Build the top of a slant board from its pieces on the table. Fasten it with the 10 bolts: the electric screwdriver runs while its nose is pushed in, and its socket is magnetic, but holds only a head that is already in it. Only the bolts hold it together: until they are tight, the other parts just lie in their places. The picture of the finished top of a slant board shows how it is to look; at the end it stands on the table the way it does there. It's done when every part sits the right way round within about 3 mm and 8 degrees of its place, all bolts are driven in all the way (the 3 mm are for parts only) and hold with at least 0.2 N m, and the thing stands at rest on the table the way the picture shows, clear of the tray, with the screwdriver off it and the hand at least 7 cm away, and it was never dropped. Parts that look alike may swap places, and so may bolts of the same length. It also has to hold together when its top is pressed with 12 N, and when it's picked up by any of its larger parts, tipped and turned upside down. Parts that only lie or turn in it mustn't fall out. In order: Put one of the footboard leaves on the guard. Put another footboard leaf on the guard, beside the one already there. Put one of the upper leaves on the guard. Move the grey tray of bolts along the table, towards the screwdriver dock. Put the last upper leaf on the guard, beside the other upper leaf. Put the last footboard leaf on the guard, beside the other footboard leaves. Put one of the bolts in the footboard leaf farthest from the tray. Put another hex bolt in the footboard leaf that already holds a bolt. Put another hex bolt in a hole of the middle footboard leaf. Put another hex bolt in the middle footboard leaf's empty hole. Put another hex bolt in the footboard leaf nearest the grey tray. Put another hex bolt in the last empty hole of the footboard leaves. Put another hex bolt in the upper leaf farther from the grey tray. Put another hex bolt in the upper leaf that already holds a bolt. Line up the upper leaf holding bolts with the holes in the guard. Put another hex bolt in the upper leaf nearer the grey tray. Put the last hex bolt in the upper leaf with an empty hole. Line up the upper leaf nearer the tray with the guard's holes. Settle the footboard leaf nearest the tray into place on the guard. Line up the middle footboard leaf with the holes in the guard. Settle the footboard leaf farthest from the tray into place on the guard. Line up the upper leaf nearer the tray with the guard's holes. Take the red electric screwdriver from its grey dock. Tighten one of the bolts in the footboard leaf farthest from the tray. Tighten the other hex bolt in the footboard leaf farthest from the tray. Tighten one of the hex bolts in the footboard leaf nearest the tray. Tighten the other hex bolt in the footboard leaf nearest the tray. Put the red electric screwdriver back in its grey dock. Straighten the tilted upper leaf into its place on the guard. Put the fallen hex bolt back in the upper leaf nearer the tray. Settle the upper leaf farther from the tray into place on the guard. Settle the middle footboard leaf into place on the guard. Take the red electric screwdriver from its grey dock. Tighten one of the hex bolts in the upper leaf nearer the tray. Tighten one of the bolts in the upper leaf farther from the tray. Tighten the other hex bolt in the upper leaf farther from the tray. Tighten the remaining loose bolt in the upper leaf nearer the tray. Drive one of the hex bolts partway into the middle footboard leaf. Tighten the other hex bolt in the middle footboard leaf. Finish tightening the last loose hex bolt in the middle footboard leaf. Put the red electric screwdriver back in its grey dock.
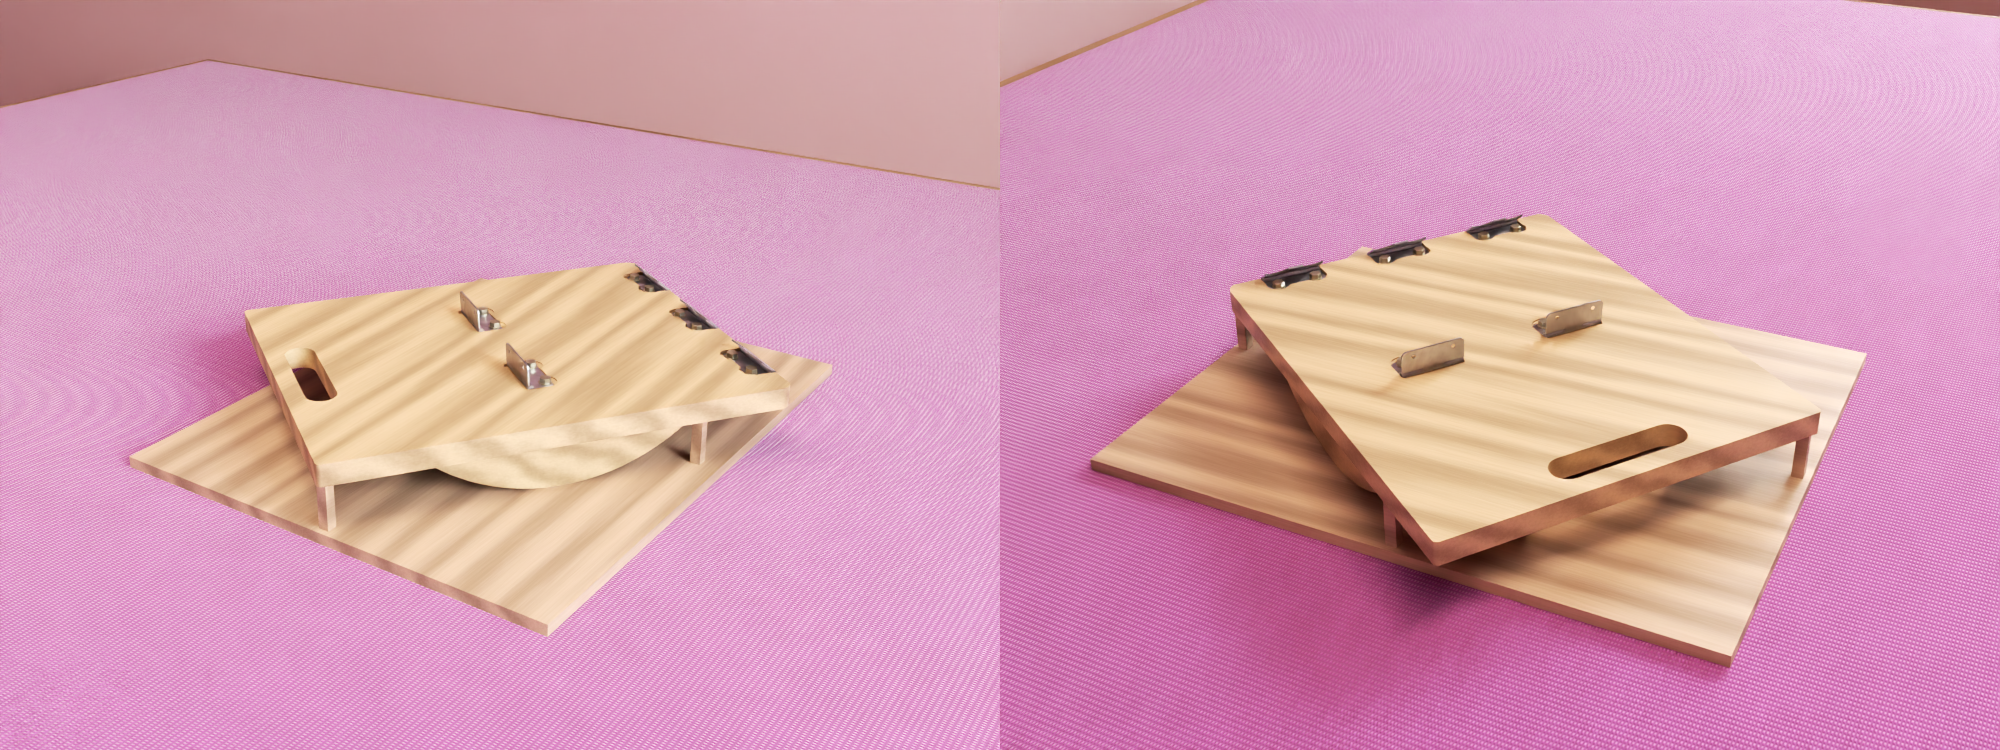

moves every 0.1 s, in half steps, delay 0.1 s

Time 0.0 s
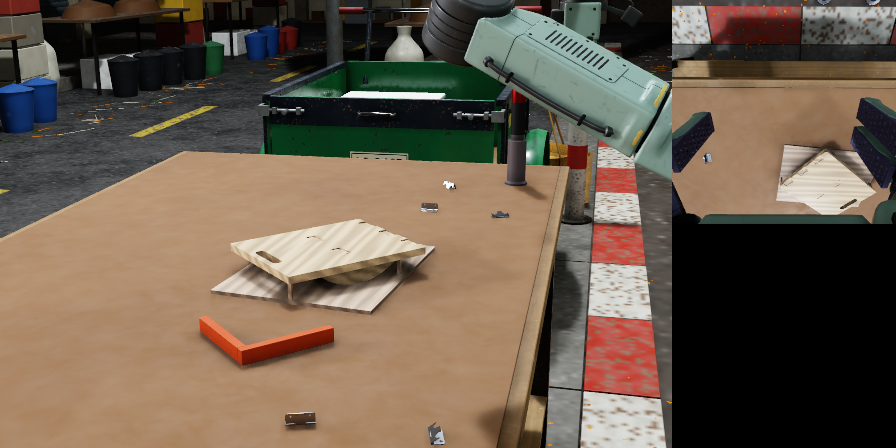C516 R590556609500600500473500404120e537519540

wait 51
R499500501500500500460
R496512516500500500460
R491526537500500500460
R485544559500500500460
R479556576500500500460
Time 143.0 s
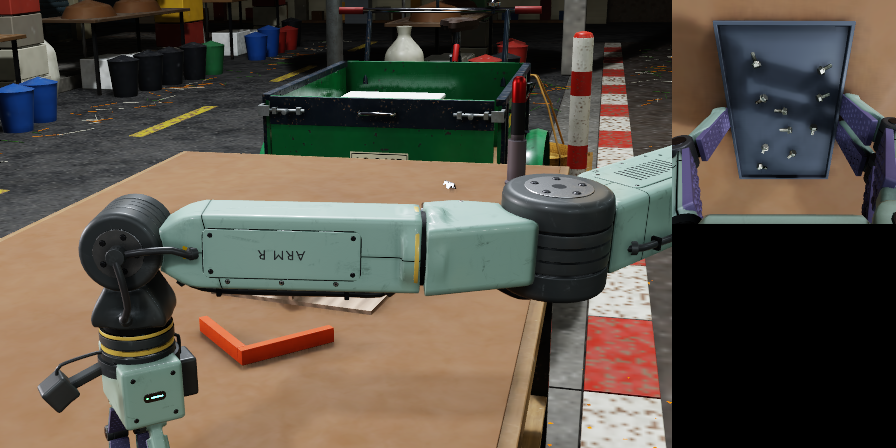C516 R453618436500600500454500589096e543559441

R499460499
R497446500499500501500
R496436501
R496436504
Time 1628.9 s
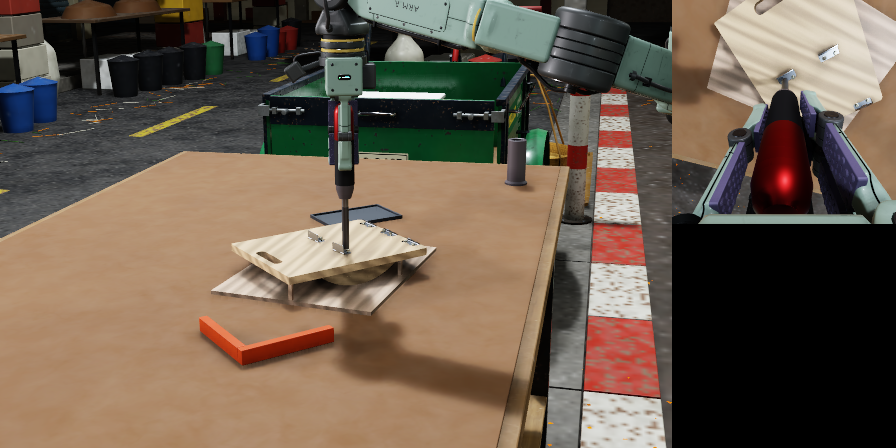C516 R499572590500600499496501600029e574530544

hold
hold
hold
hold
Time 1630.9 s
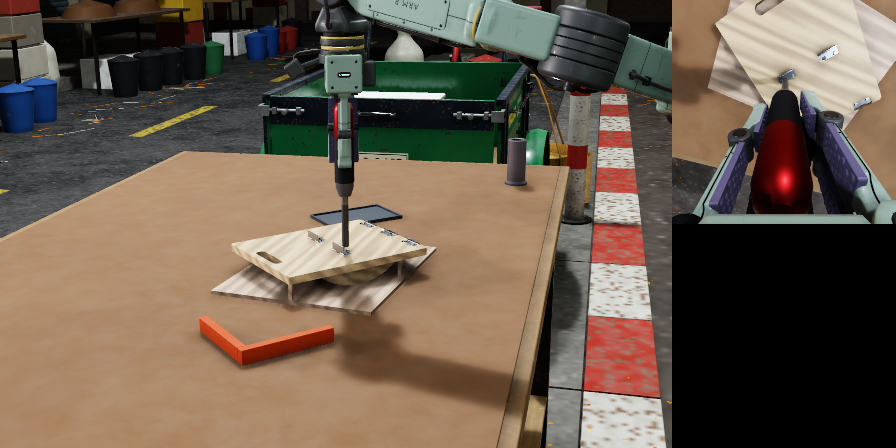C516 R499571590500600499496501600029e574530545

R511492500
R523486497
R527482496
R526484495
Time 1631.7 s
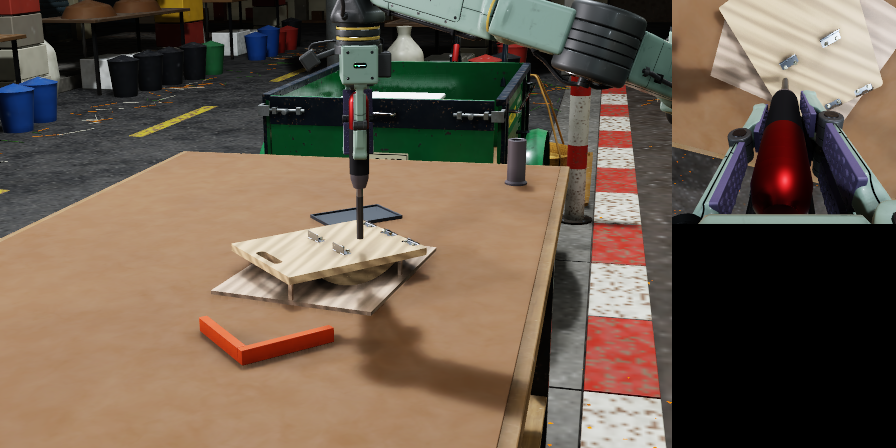C516 R505568589500600499496501600029e578528541

hold
hold
hold
hold
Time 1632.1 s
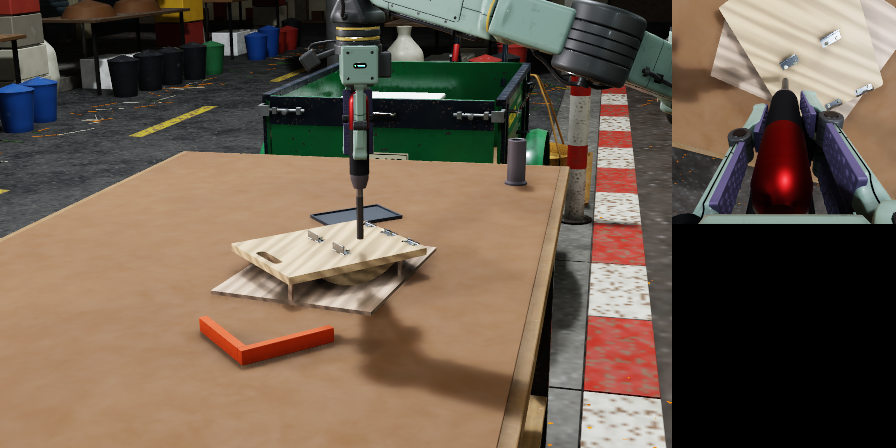C516 R505568589500600499496501600029e578528541

hold
hold
hold
hold
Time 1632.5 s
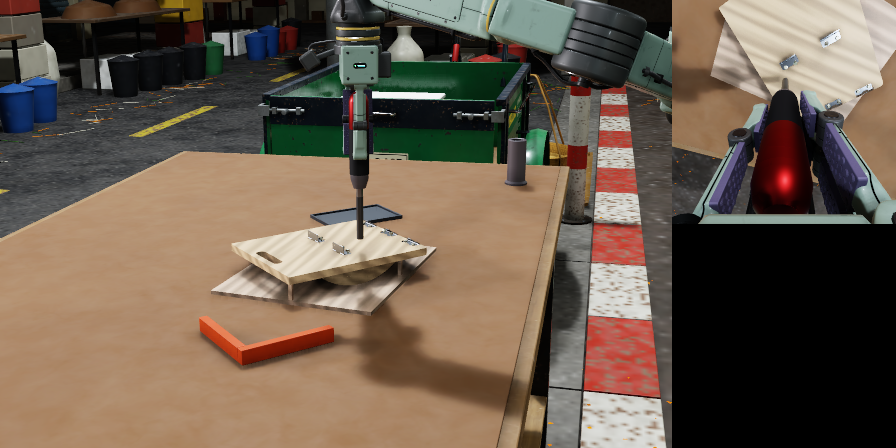C516 R505568589500600499496501600029e578528541

hold
hold
hold
hold
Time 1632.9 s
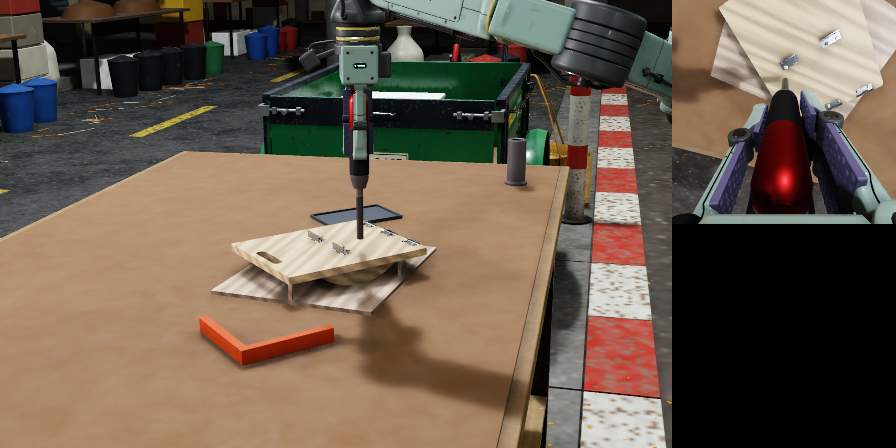C516 R505568589500600499496501600029e578528541

hold
hold
hold
hold
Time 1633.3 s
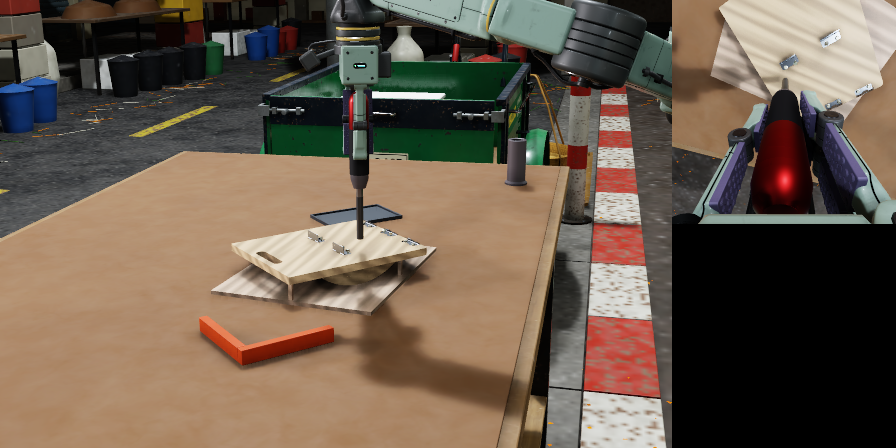C516 R505568589500600499496501600029e578528541

hold
hold
hold
hold
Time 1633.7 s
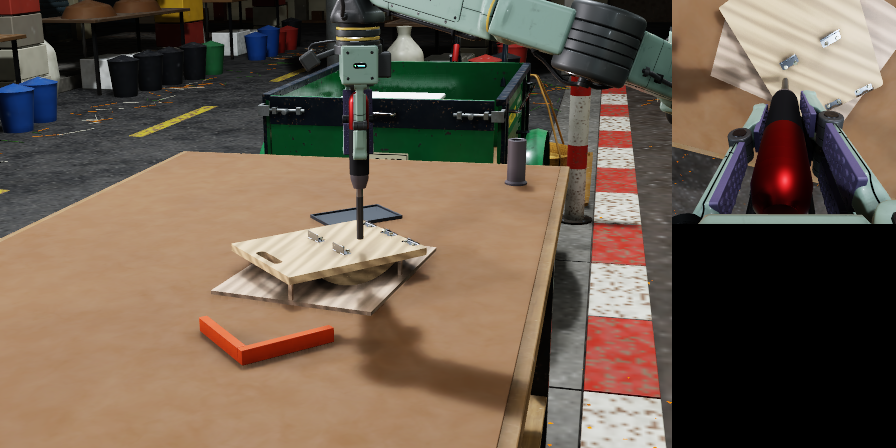C516 R505568589500600499496501600029e578528541

hold
hold
hold
hold
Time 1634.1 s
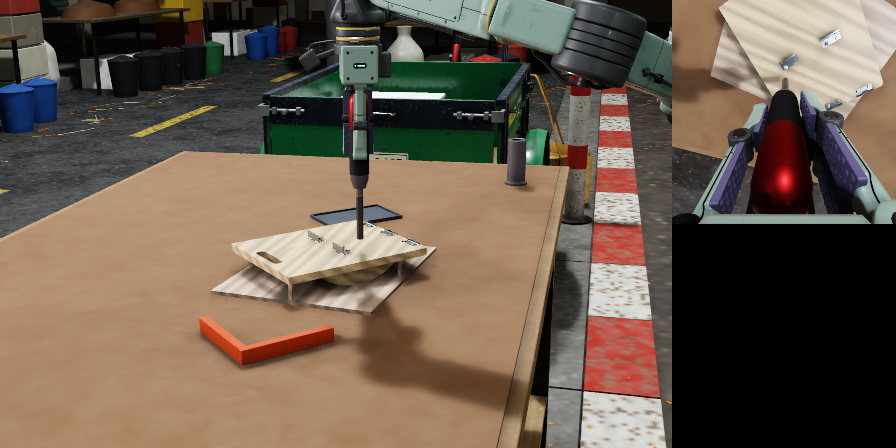C516 R505568589500600499496501600029e578528541

hold
hold
hold
hold
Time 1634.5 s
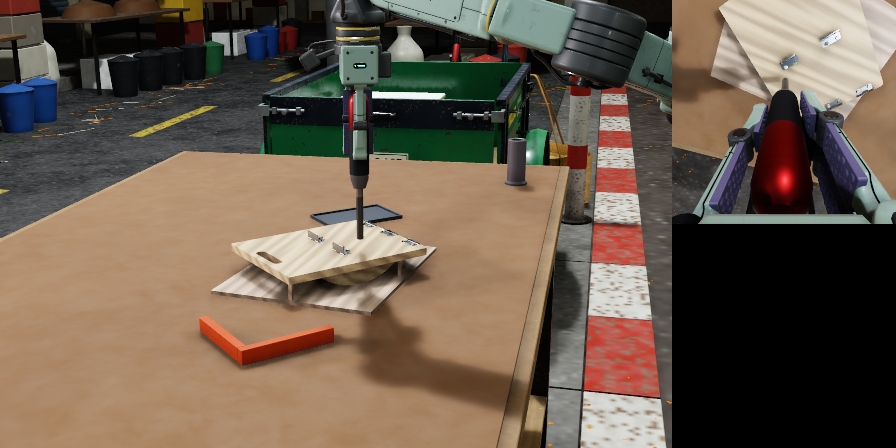C516 R505568589500600499496501600029e578528541

hold
hold
hold
hold
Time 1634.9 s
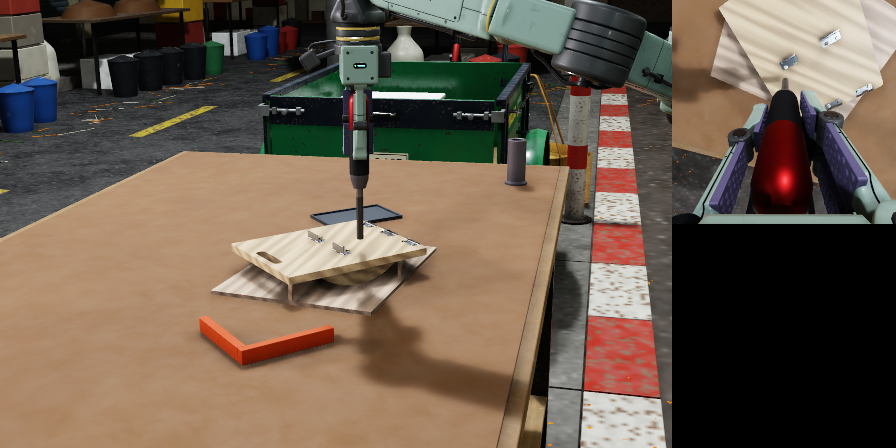C516 R505568589500600499496501600029e578528541

hold
hold
hold
hold
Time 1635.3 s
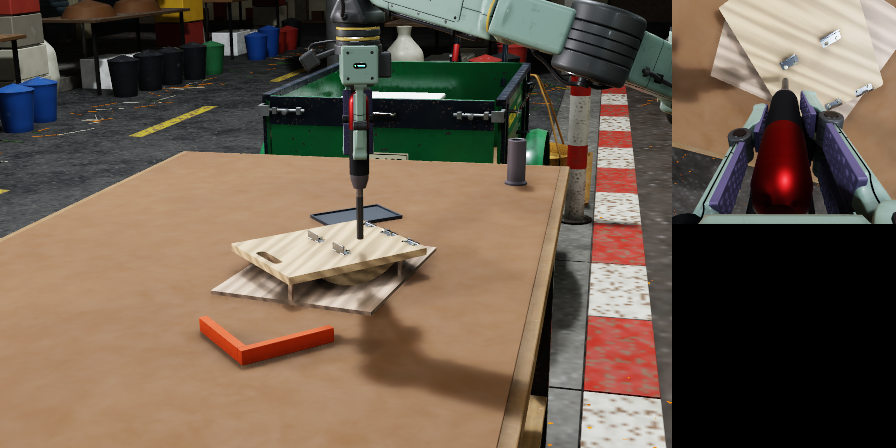C516 R505568589500600499496501600029e578528541

hold
hold
hold
hold
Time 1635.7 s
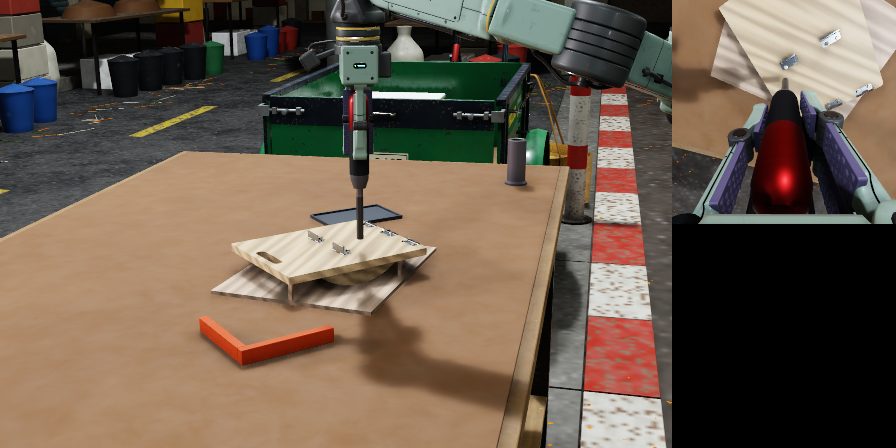C516 R505568589500600499496501600029e578528541

hold
hold
hold
hold
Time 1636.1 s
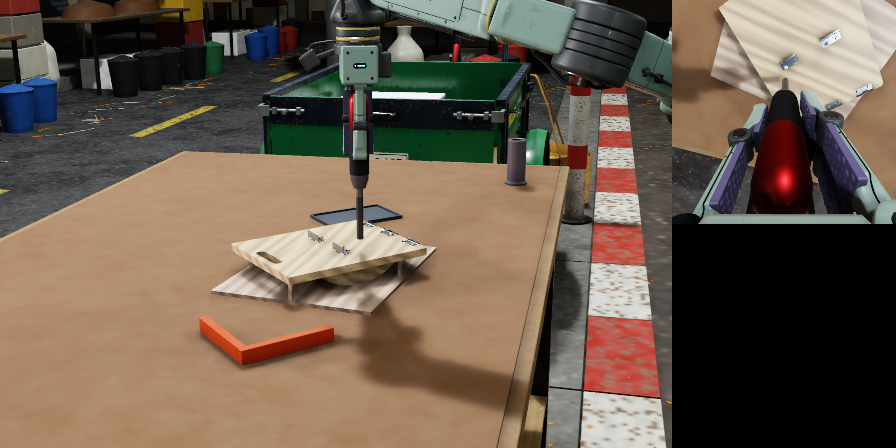C516 R505568589500600499496501600029e578528541

hold
hold
hold
hold
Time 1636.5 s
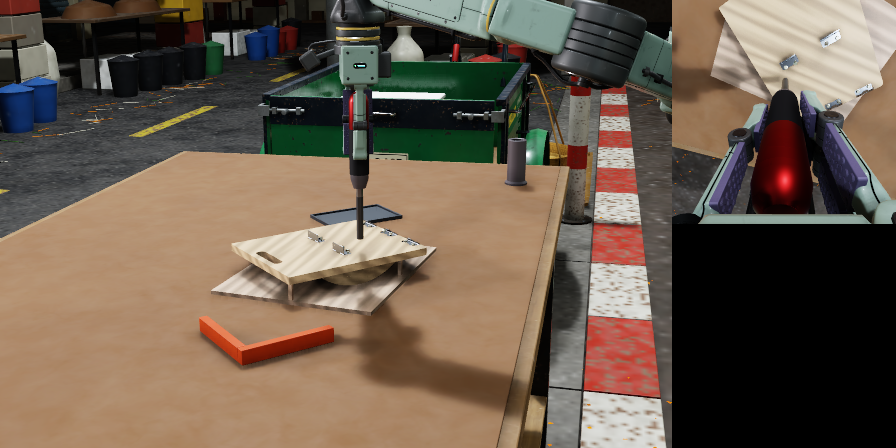C516 R505568589500600499496501600029e578528541

hold
hold
hold
hold
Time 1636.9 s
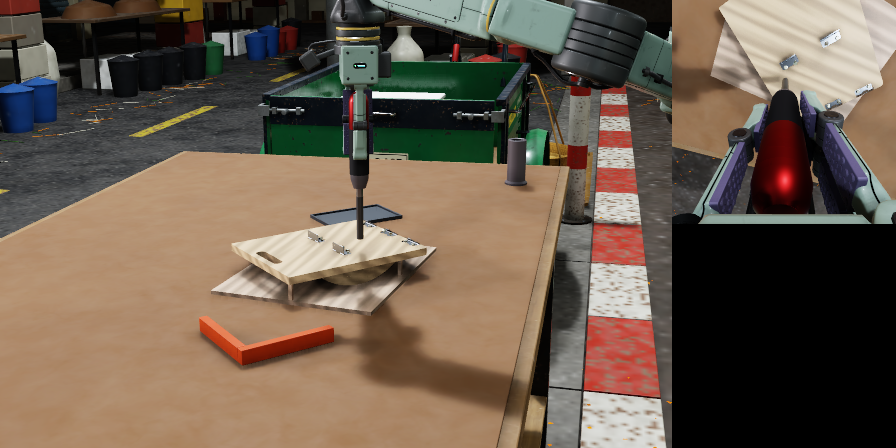C516 R505568589500600499496501600029e578528541

hold
hold
hold
hold
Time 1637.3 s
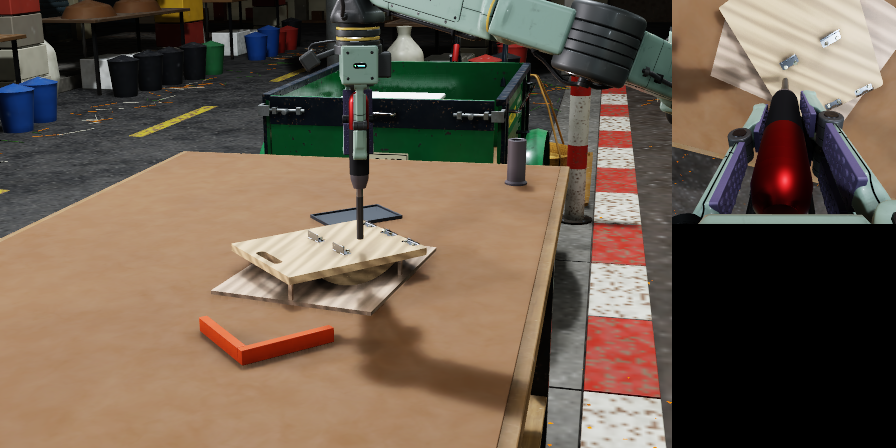C516 R505568589500600499496501600029e578528541

R499500501
R490506501
R480512500
R477514500
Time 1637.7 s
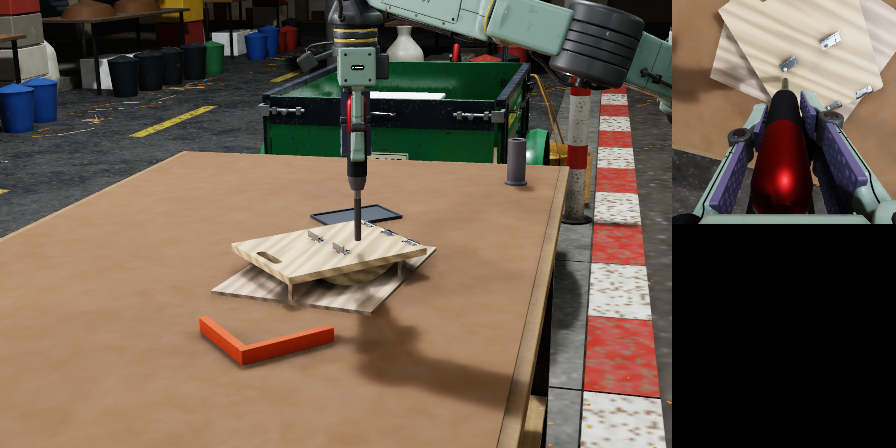C516 R503569589500600499496501600029e577528542

R480510500
R489504500
hold
R500500500
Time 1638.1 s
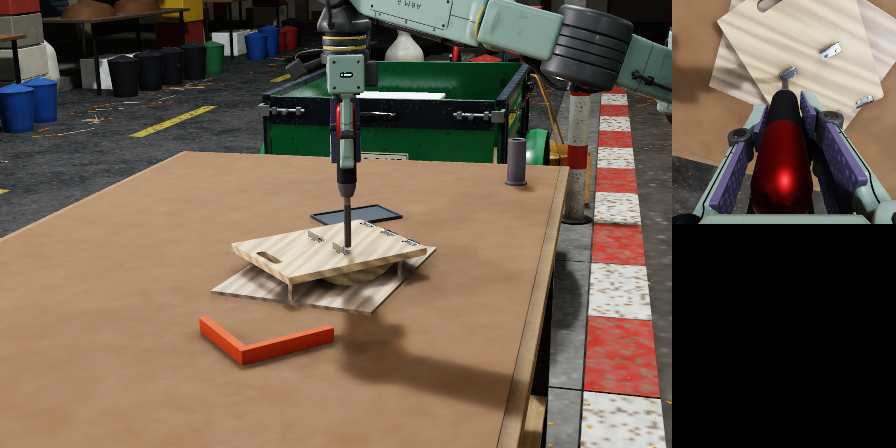C516 R500571589500600499496501600029e575530544

hold
R500498500
hold
hold
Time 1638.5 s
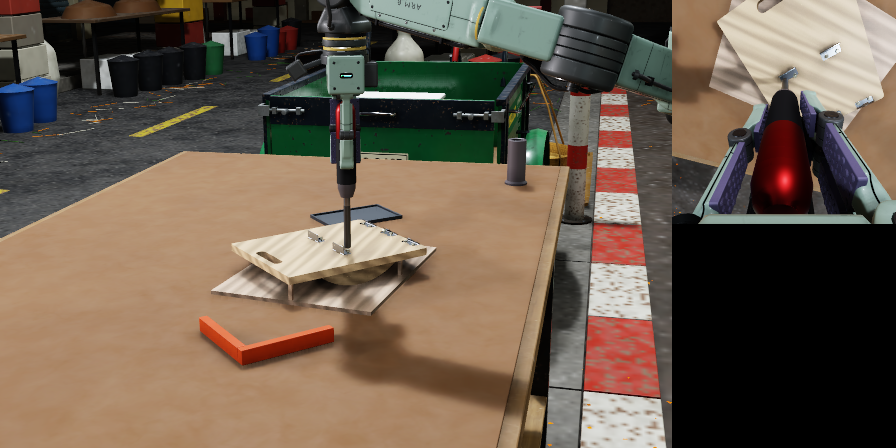C516 R500571589500600499496501600029e575530544

hold
hold
hold
hold
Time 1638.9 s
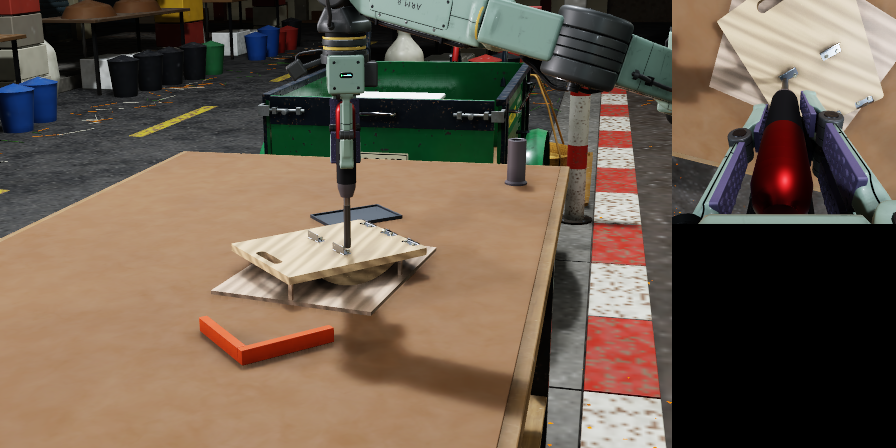C516 R500571589500600499496501600029e575530544

hold
hold
hold
hold
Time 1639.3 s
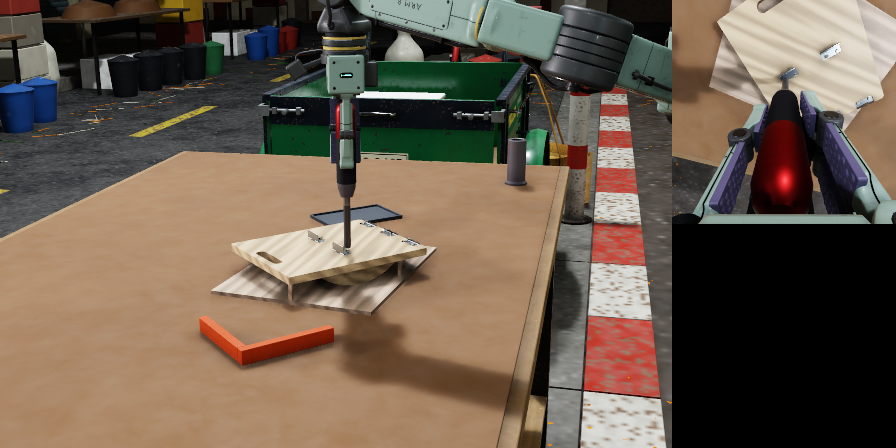C516 R500571589500600499496501600029e575530544

hold
hold
R500500500
R499502501
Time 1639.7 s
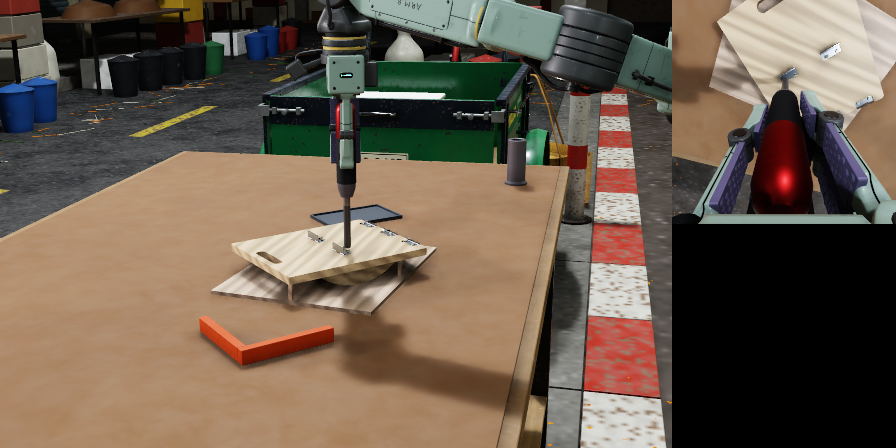C516 R500571589500600499496501600029e575530544

R499504501
R500504500
R501502499
R501502499
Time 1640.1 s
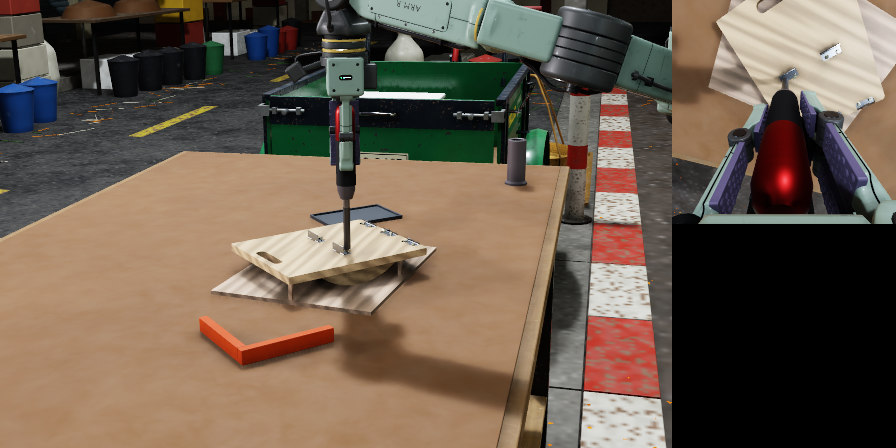C516 R500572589500600499496501600029e575530544

R500504497
R500506497
hold
hold
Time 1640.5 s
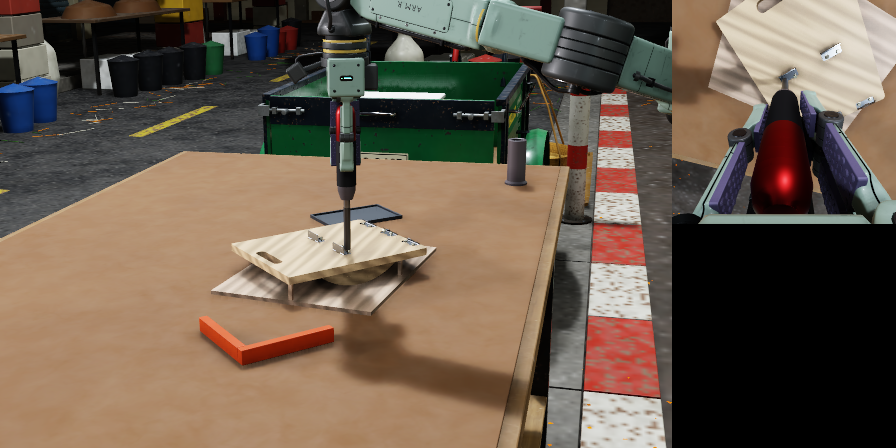C516 R500572589499600499497501600029e575530543

hold
hold
hold
hold
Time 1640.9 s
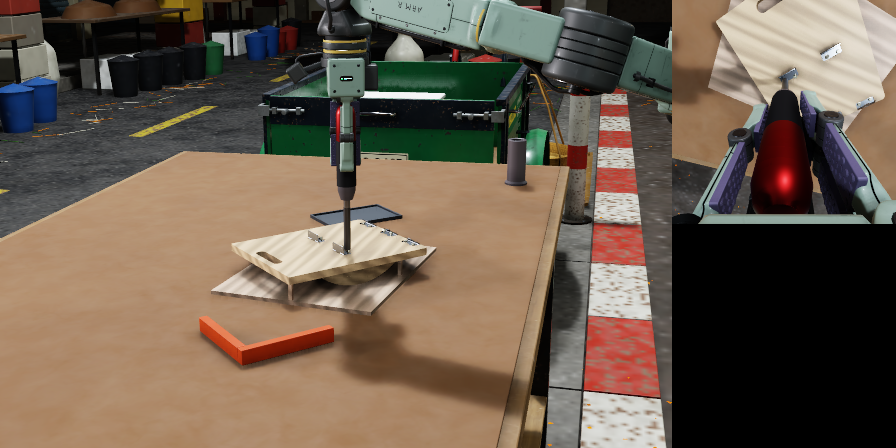C516 R500572589499600499497501600029e575530543

hold
hold
hold
hold
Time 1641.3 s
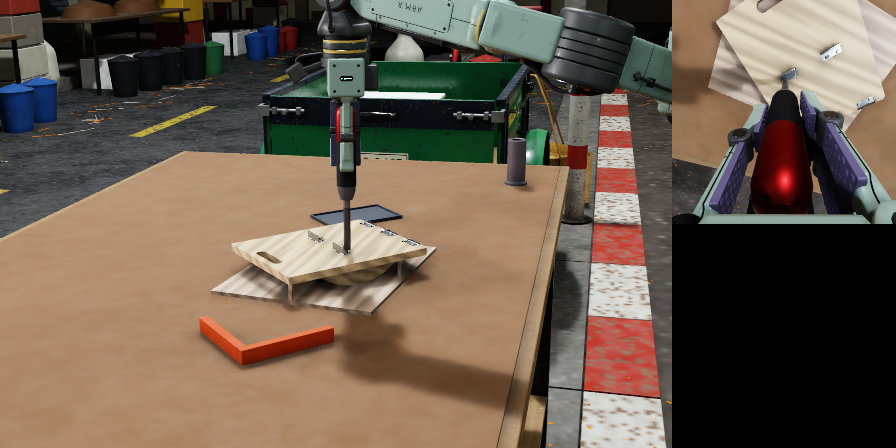C516 R500572589499600499497501600029e575530543

hold
hold
hold
hold
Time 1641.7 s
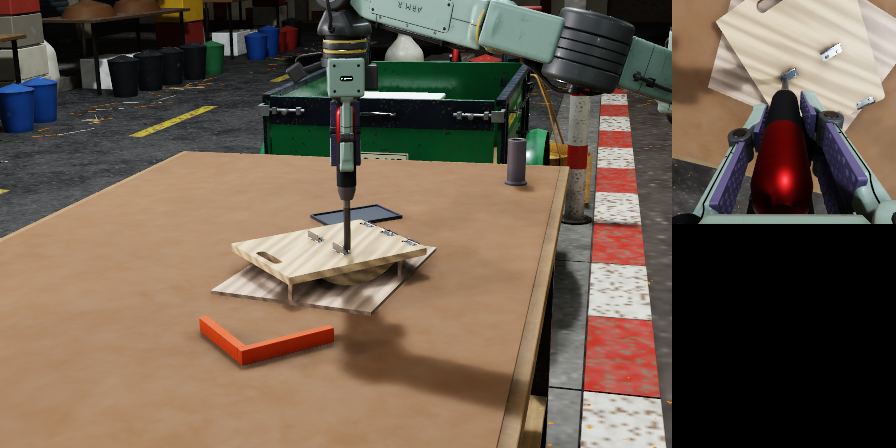C516 R500572589499600499497501600029e575530543

hold
hold
hold
hold
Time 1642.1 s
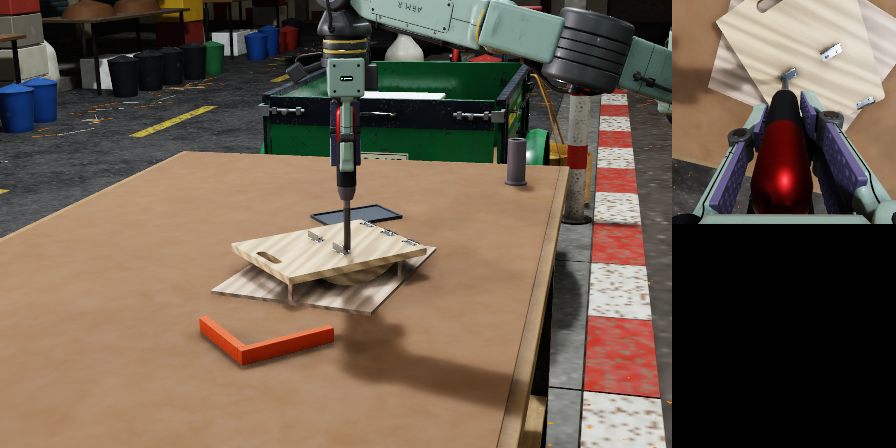C516 R500572589499600499497501600029e575530543

hold
hold
hold
hold
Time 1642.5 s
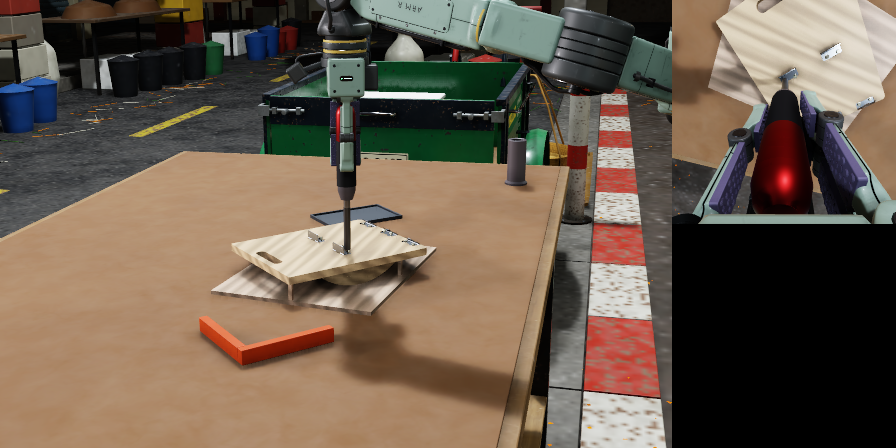C516 R500572589499600499497501600029e575530543

hold
hold
hold
hold
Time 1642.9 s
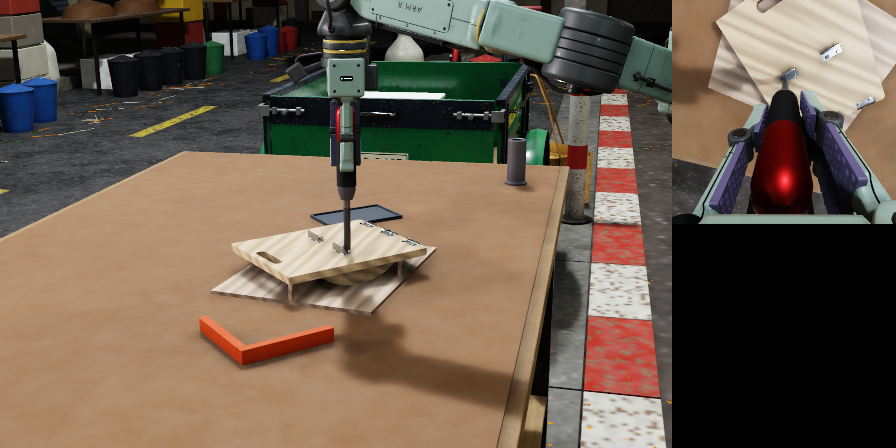C516 R500572589499600499497501600029e575530543

hold
hold
hold
hold
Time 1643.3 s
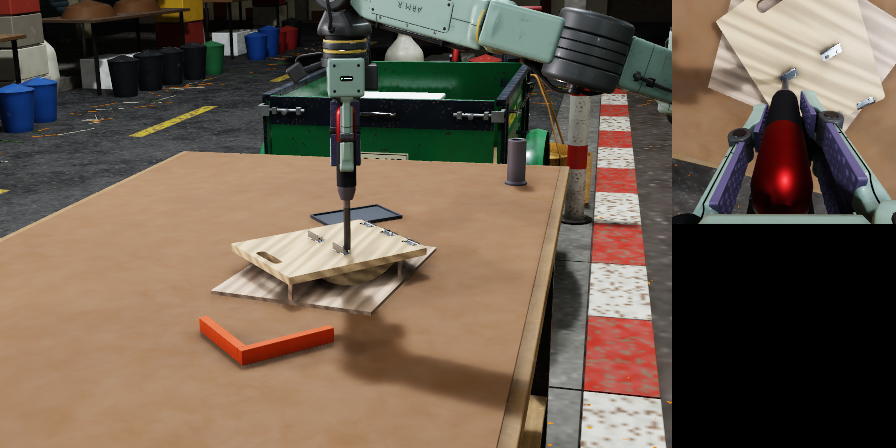C516 R500572589499600499497501600029e575530543

hold
hold
hold
hold
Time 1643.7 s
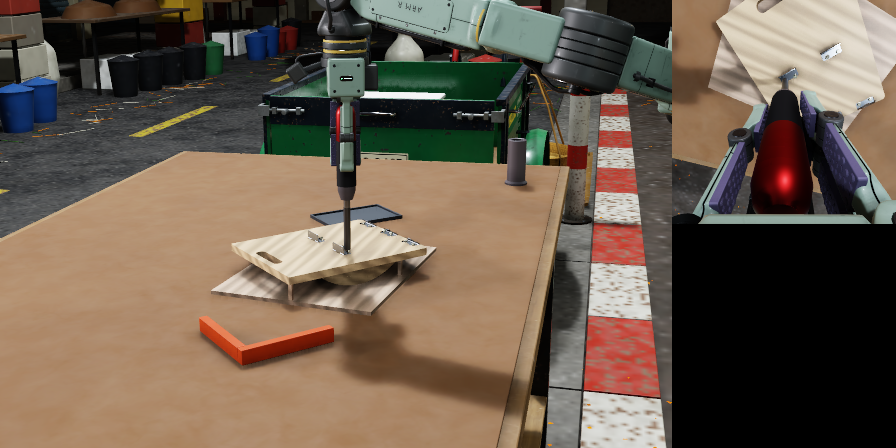C516 R500572589499600499497501600029e575530543

hold
hold
hold
hold
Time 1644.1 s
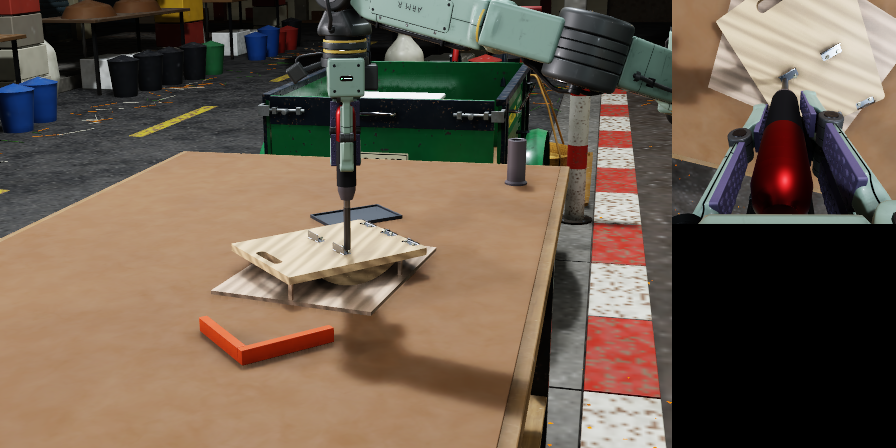C516 R500572589499600499497501600029e575530543

hold
hold
hold
hold
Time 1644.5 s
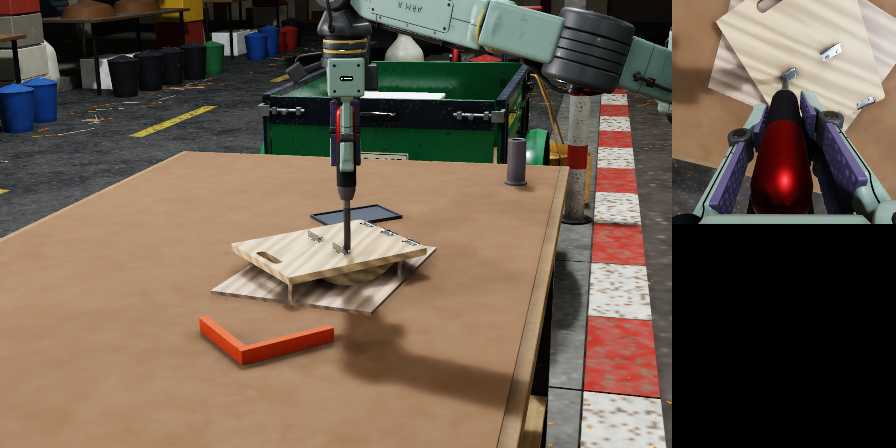C516 R500572589499600499497501600029e575530543

hold
hold
hold
hold
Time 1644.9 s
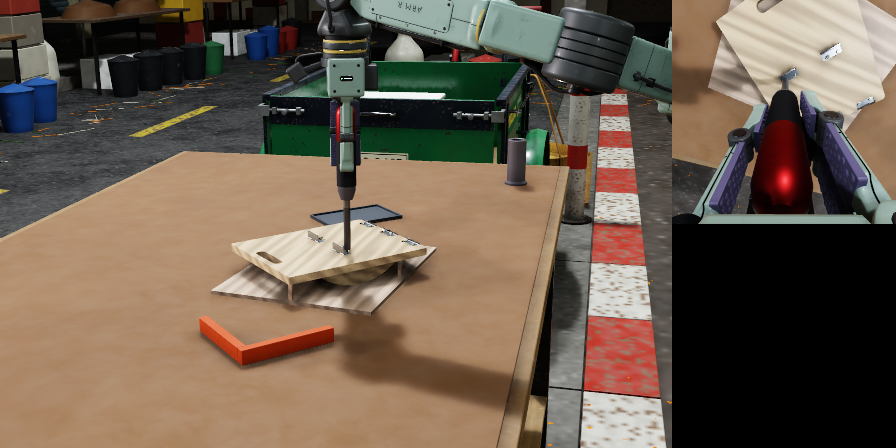C516 R500572589499600499497501600029e575530543

hold
hold
hold
hold
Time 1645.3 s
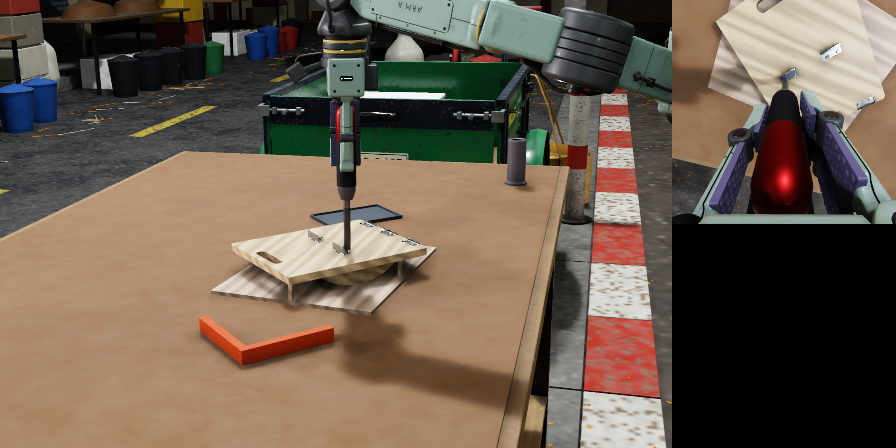C516 R500572589499600499497501600029e575530543

hold
hold
hold
hold
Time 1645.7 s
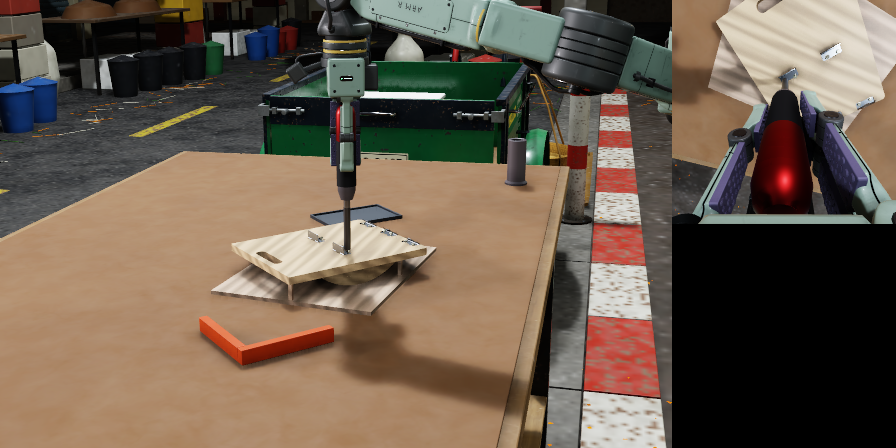C516 R500572589499600499497501600029e575530543

hold
hold
hold
hold
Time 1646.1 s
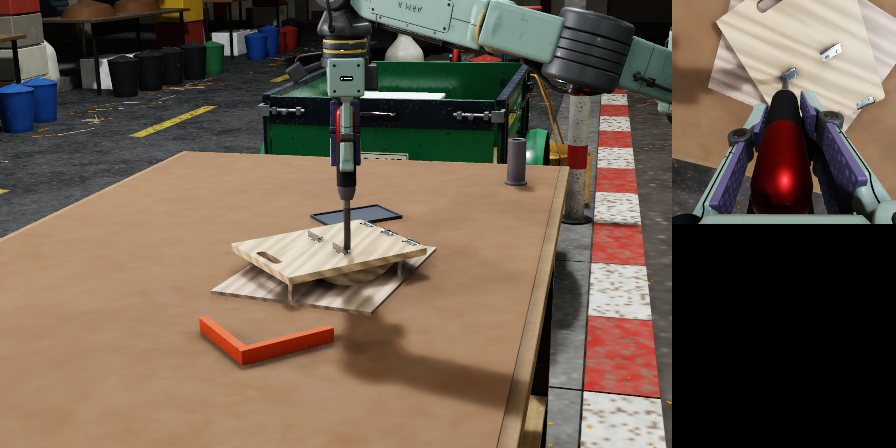C516 R500572589499600499497501600029e575530543

hold
hold
hold
hold
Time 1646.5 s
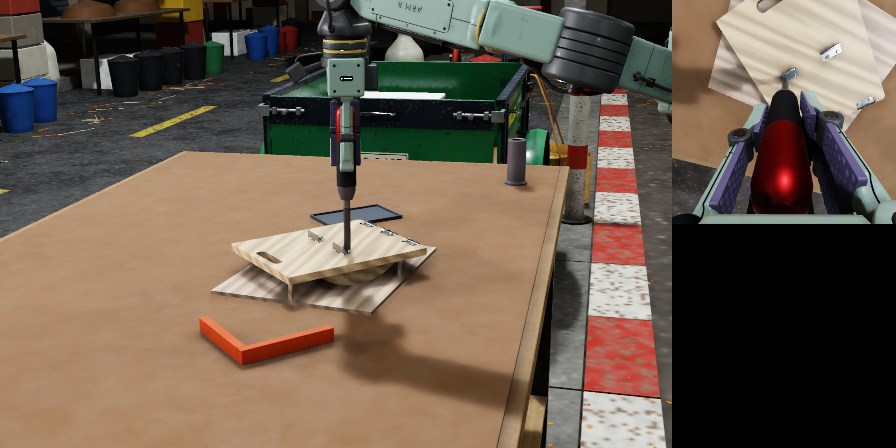C516 R500572589499600499497501600029e575530543

R501504499
hold
R503504497500500500500
hold
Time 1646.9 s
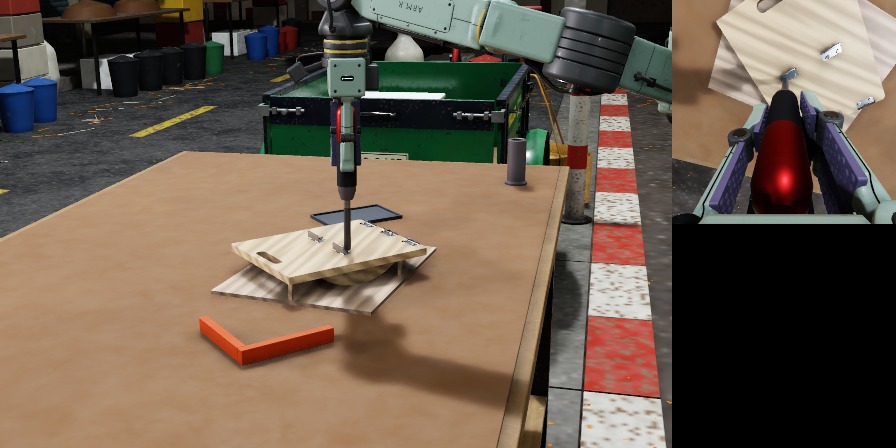C516 R500572589499600499497501600029e575530543

hold
R501504499
hold
hold
